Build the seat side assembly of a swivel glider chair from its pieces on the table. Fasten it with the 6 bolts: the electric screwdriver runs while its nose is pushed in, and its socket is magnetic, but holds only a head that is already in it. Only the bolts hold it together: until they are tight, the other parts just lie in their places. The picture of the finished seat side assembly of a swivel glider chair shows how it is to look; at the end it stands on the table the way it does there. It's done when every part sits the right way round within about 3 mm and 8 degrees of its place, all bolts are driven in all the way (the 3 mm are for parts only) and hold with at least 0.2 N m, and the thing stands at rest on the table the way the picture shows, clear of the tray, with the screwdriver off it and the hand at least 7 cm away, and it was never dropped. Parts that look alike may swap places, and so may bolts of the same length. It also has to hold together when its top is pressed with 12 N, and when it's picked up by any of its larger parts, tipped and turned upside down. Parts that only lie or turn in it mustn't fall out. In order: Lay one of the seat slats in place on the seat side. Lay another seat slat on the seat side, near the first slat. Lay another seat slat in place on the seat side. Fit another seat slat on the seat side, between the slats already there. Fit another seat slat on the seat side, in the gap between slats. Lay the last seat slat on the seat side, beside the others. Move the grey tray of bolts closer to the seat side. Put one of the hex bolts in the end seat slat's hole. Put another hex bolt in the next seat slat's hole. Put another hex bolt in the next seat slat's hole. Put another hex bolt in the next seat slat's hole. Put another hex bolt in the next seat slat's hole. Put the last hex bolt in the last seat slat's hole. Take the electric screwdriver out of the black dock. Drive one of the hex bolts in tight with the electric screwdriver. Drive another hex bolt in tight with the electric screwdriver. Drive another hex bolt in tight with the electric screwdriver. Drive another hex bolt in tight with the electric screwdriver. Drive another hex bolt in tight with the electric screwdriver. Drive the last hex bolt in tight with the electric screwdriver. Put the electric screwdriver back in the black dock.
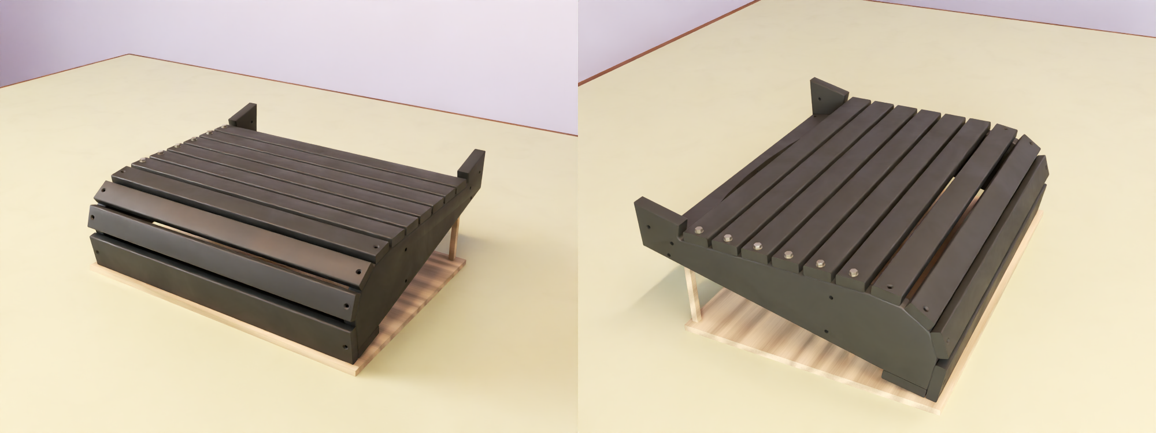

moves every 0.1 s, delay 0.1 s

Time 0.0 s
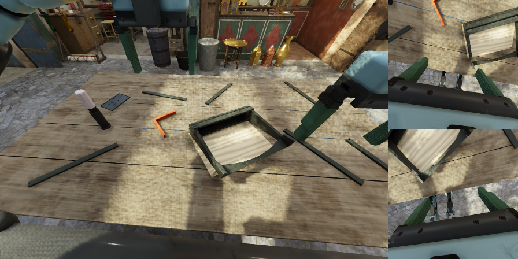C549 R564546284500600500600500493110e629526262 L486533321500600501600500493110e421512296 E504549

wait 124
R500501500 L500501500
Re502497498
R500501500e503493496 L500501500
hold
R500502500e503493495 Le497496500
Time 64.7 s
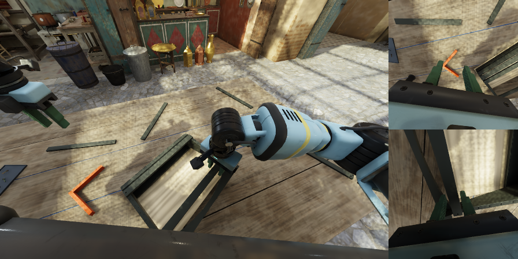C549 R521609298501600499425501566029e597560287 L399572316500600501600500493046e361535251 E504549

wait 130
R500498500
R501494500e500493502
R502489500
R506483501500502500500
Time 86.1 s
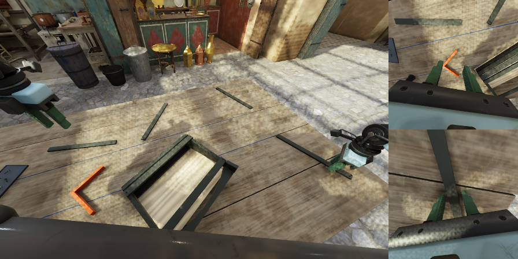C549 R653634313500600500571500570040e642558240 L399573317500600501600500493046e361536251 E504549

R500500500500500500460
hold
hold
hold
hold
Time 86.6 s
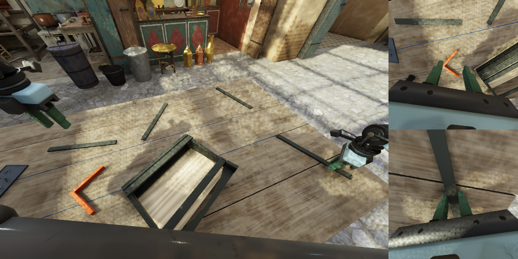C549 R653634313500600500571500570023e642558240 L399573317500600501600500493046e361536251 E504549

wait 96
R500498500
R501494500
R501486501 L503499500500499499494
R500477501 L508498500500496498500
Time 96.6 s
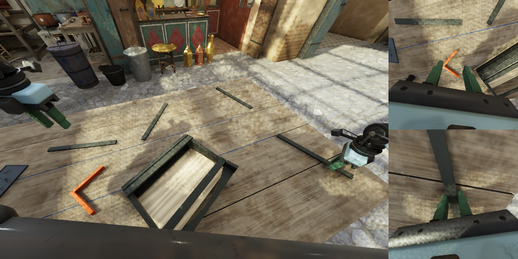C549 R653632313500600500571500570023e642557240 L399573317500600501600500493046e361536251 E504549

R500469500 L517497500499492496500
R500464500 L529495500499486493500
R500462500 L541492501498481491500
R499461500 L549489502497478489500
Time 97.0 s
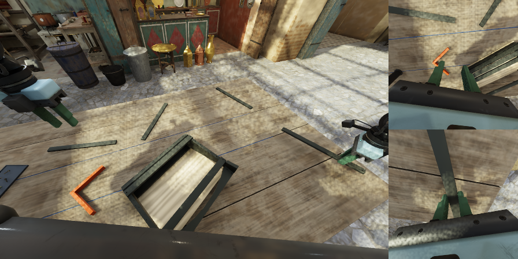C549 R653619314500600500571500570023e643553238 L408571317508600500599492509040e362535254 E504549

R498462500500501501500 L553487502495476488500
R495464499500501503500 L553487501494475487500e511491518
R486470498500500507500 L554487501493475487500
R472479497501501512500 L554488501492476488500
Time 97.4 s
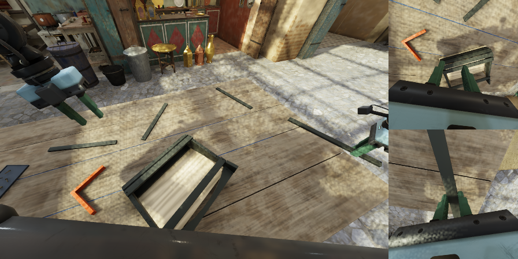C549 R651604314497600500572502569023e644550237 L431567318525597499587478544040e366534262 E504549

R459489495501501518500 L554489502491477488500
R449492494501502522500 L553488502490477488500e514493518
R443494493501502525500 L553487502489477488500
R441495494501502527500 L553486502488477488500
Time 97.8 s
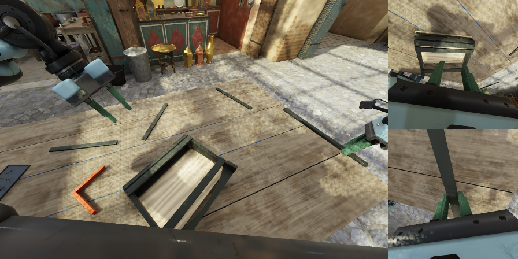C549 R633599312471596502570520568023e645549234 L454562319542591497562473574040e372532271 E504549

R441496494501502528500 L553488501487478488500e517495518
R441494495501502527500 L552486502486479487500
R441493494501501527500 L552485502485479488500
R442492494501501527500 L552485502484480488500e521494518
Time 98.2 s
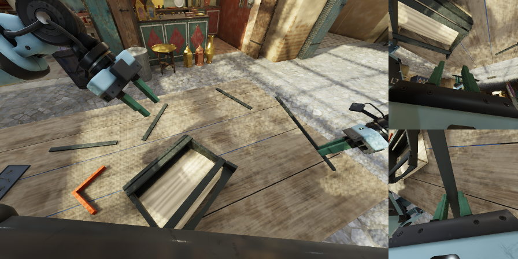C549 R607597309437578504559545567023e646550230 L477556319559581496531482593040e380529279 E504549

R443493494501502527500 L552486501483481488500
R444493494500502527500 L552486502482482488500
R444492494500501527500 L552486502481482488500e525494517
R444492494500501527500 L552487502481483489500
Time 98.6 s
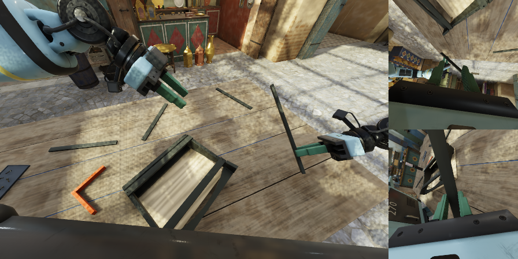C549 R583593306412548506539564566023e646553229 L499550320573568494503505600040e390527288 E504549

R445492494500501527500 L552486501480484489500
R445493493500501527500e495522510 L552487502479485489500
R446492493500501527500 L552486503479486488500e531497514
R447492493500501527500 L551485502478487488500
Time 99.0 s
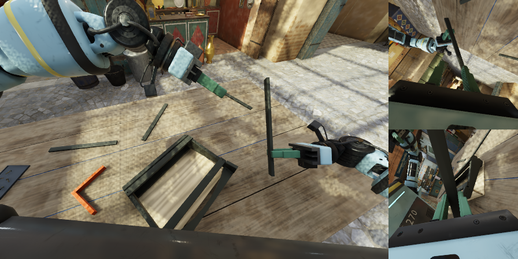C549 R559589303401510506512574566023e644560231 L522544320584554493484537592040e402524294 E504549

R450491493500500525500 L549483502479488489500
R455493494500500523500 L545487502480490490500
R464495496500500519500 L536491502484492492500
R476496497500500513500 L524494502489495495500
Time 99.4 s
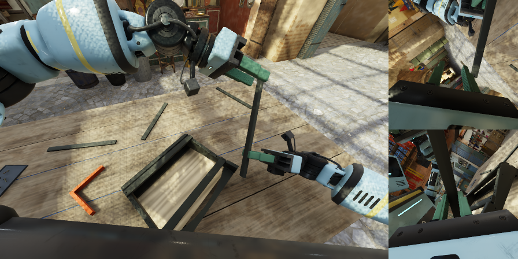C549 R539585300403475507485574566023e637575237 L542537320592539493478565572040e416522299 E504549

R487497498500500507500 L513496501494497497500
R495499498
L501500500
R500500500
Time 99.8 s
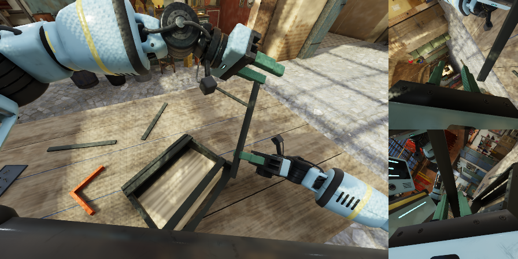C549 R534584299406466507478572566023e633582238 L547535321594535494478572566040e422523301 E504549

hold
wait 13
L500503502
L499507505
L498513509
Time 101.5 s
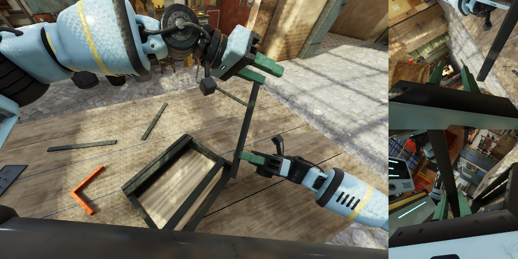C549 R534584299406466507478572566023e633582238 L547536321594535494478571566040e422523301 E504549

L497519513
L497524516499500500500
L497525516
L497524516
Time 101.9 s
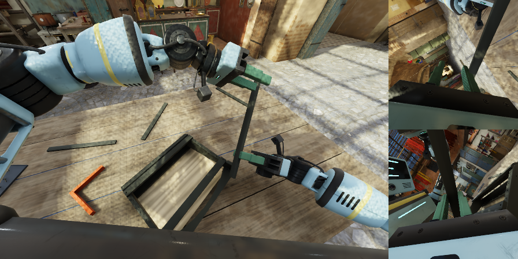C549 R534584299406466507478572566023e633582238 L546545327594535494478572566040e422530302 E504549

L498522514
L500519512
L502516510
L503511507
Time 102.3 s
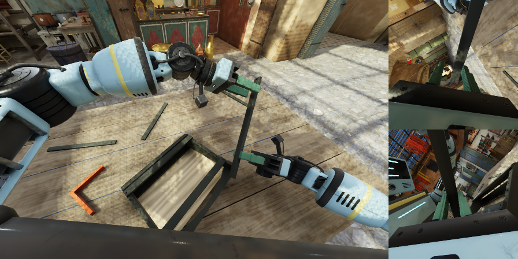C549 R534584299406466507478572566023e633582238 L545554333594535493478572566040e423538303 E504549

L502506504
L501503502
hold
hold
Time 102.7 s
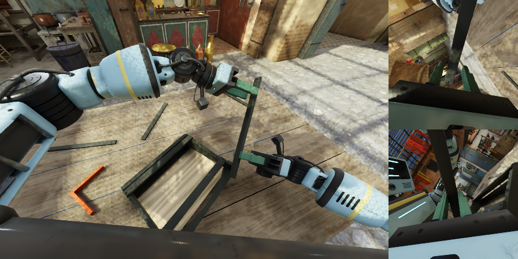C549 R534584299406466507478572566023e633582238 L546556334594535493478572566040e425541304 E504549

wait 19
L501500500500500500496
L503501500
L505502499
L506502499
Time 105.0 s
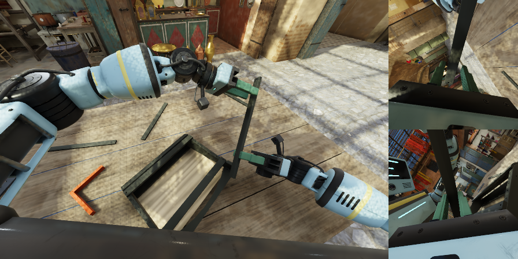C549 R534584299406466507478572566023e633582238 L546556334594535494478572566036e426541304 E504549

L505501500
L503501500
hold
L500500500
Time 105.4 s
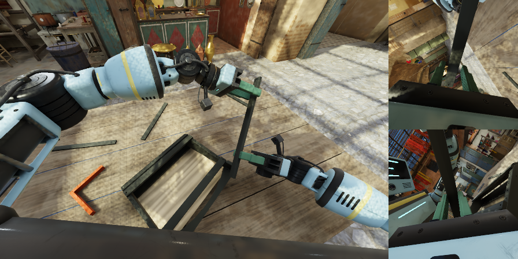C549 R534584299406466507478572566023e633582238 L548557334594535493478572566036e427541304 E504549

L500500500500500500464
hold
hold
hold
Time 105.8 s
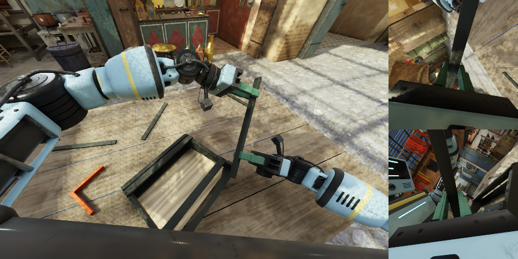C549 R534584299406466507478572565023e633582238 L548557334594535493478572566023e427541304 E504549

R500500500501500500500
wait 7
R500500500500500500523
hold
hold
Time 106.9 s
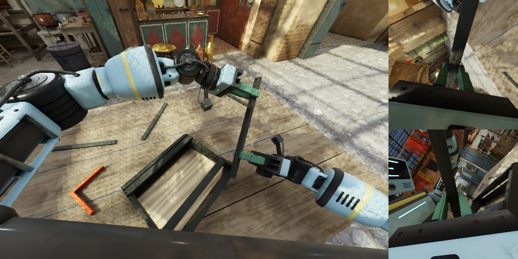C549 R534584299406466507478572565032e633582238 L548557334594535494478572566023e427541304 E504549

hold
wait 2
R502500499 L499499500
R505502499 L498499500
R512504499 L495498500
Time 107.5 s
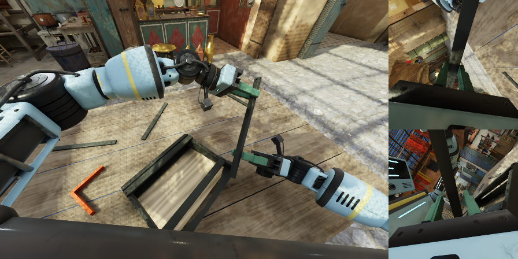C549 R534584299406466507478572566046e633582238 L548557334594535494478572566023e427541304 E504549

R520507499501500500500 L492497500499500501500
R526508499503501499500 L488499499500500503500
R528509498507503497500 L485505495500500507500
R526507498514505493500 L482513490500500513500
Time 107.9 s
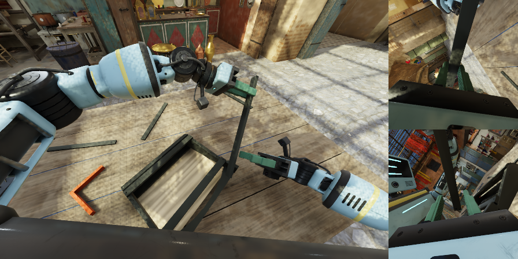C549 R542587299406466507479571567046e635580235 L545556334593536494477571566023e424540304 E504549

R522503499523506490500 L480520484500500519500
R518499501530507487500 L478526481501500524500
R516497501534507485500 L476530480501499527500e505453491
R515496500536506484500e509479492 L475531479501499528500
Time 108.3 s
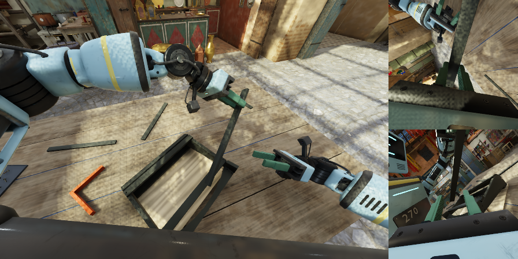C549 R552588299403478506494549587046e639574231 L537564328581559494459563566023e421527301 E504549

R515497500537505484500 L474531479501499529500
R515497501537503485500 L475528480502500529500
R514499501537501485500 L474531479501499529500
R515496501537499484500 L474528479501499528500
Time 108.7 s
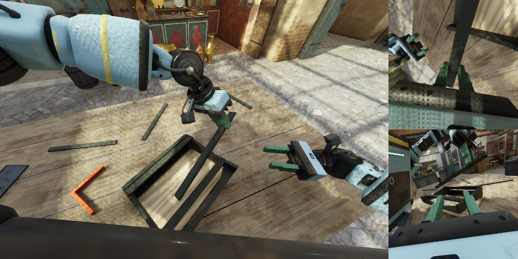C549 R558588299400497507507496600046e643567228 L526579320550586497437539567023e428510298 E504549

R515497500537497484500 L474528480502499527500
R515497500537495484500 L477527482502499525500
R516496501536493484500 L481527486501499520500
R516496501536491484500 L487527490500500514500e518510504
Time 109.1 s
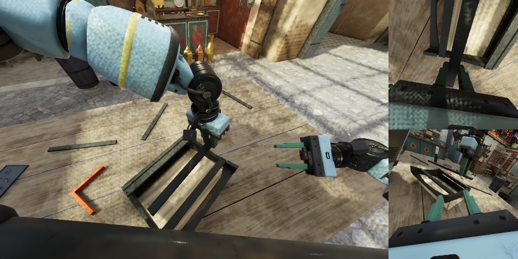C549 R565586299402517507496443582046e645561225 L515590311513599500425510566023e441501294 E504549

R515497501535489484500 L493526494500500507500
R515498501534488485500 L497522497500500503500e505515507
R516496501534486485500 L499515499
R516497500534484485500 L500508500
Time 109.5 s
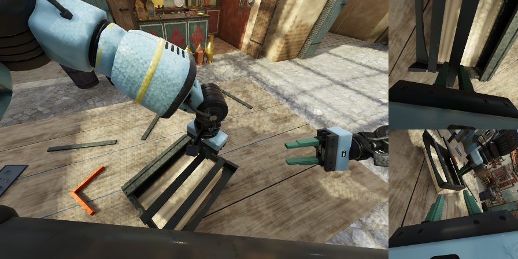C549 R572584300407536506469414540046e646556223 L511601308500600500425500566023e447505296 E504549

R516497500533482484500 L501503500
R517497500532481484500
R517496501531480485500
R517496501530478485500e500494502
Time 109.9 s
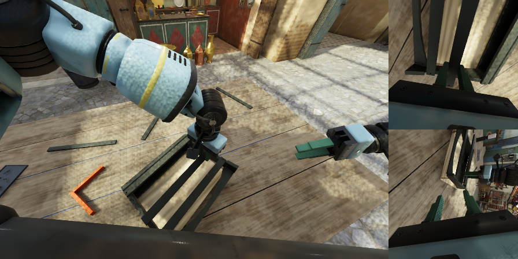C549 R579583300416554505446417485046e647553223 L511603308500600500425500566023e447507296 E504549

R517496501528476485500
R517497500527474485500
R517497500526473485500
R518496500525472485500
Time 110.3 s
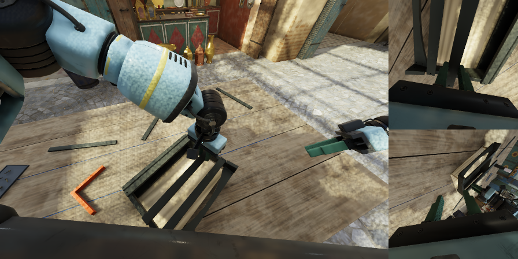C549 R586582300428569504445447435046e647553224 L511604308500600500425500566023e447507297 E504549

R517496500523471485500
R517496501522470485500
R517495501520468485500
R518495501518467485500
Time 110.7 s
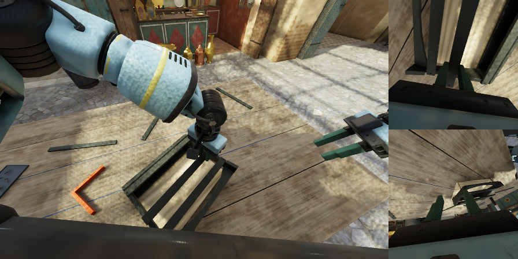C549 R594580300444582504474486405046e646553226 L511604308500600500425500566023e447507297 E504549

R518495501517466486500
R518496500516465486500e499498508
R518496500514465486500
R518494500512464486500
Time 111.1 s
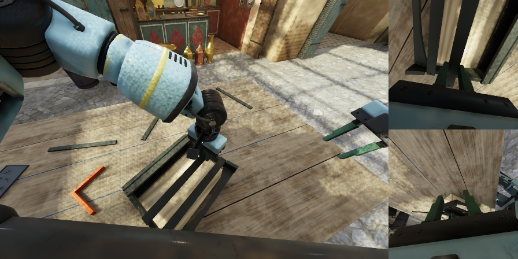C549 R602578300461592502524512404046e645553230 L511603308500600500425500566023e447507297 E504549

R518494501510463486500
R518495501508463486500e498496509
R518495501506463486500e500489505
R518494500505464487500
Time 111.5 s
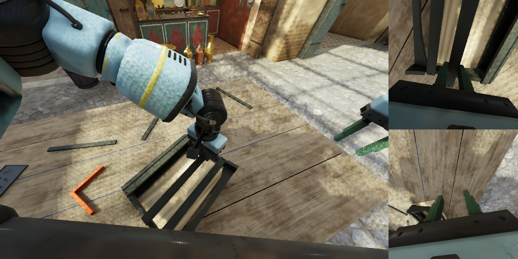C549 R610576301480598501572516433046e645553234 L511603308500600500425500566023e447507296 E504549

R516495500503467488500e500490503
R513496500501473490500
R509497500500481493500e500493502
R504499500500489496500
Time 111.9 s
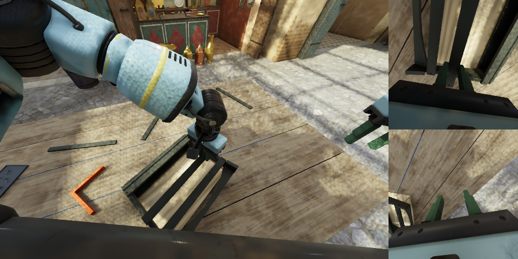C549 R617573301497600500597503475046e645549235 L511604308500600500425500566023e447507297 E504549

R502499500
hold
hold
hold
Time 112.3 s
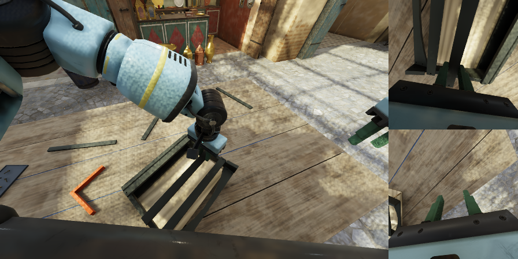C549 R618573301500600500599500484046e645547235 L511603308500600500425500566023e447507297 E504549

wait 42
L499500500
L499501500499500500500
hold
L500501500
L500503500
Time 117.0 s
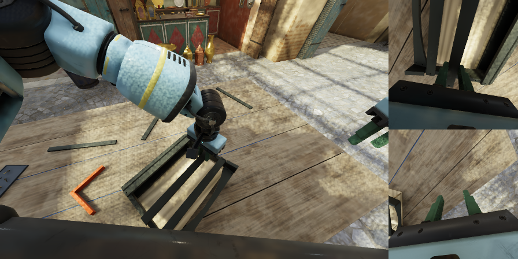C549 R618573301500600500599500484046e645547235 L511604308500600499425500566023e447507297 E504549

L500508500
L500511500
L500512500500500499500
L500510500
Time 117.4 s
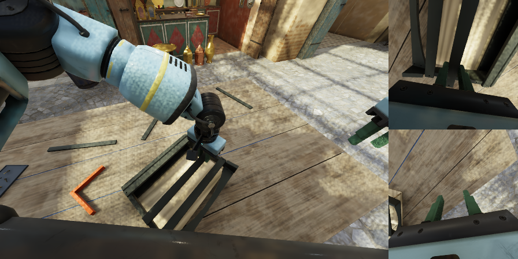C549 R618573301500600500599500484046e645547235 L511607308500600499425500566023e448509297 E504549

L499506500501500499500
L500503500
L500501499501499500500
hold
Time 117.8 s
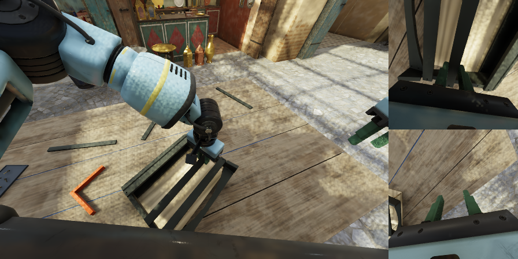C549 R618573301500600500599500484046e645547235 L511610308502600500425501566023e448510298 E504549

L500500500
L500500501500500499500
L500501501
L500502500500500500500
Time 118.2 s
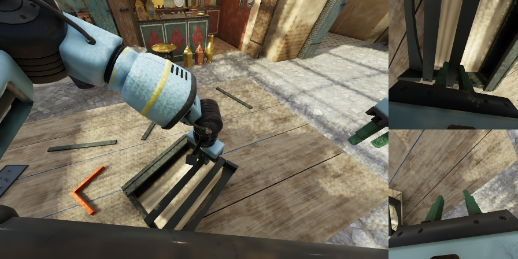C549 R618573301500600500599500484046e645547235 L511610308501600501425501566023e448510298 E504549

L501503500499499501500
hold
hold
hold
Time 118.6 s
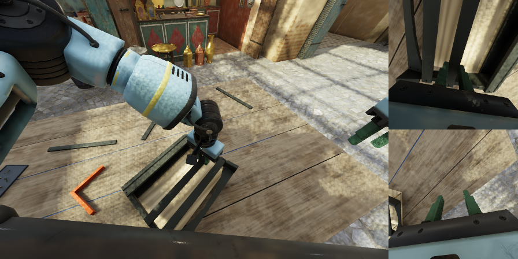C549 R618573301500600500599500484046e645547235 L511611308501600500425501566023e448511298 E504549

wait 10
L500500500500500500514
L500500500500500500506
hold
L500500500
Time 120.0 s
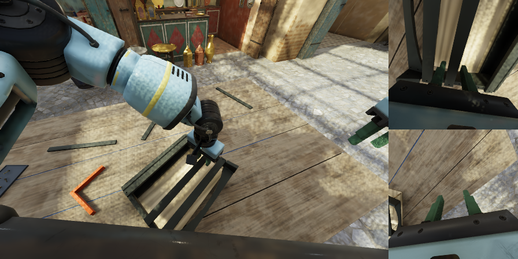C549 R618573301500600500599500484046e645547235 L511611308501600500425501566029e448511298 E504549

hold
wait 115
L500496500
L499491500
L497484501
